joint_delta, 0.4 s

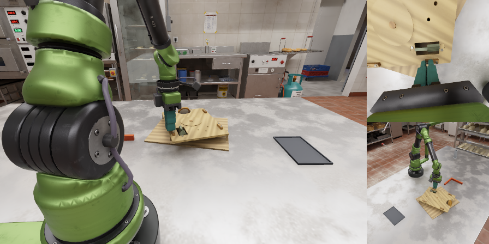R joints 14 20 -2 120 -12 46 -137, 337 -92 59, -1 0 -100, -95 -33 1, 6. Camera -174 -122 314, 90 -2 -43, -3 -100 -1

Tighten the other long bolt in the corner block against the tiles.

R444507435492537505800499
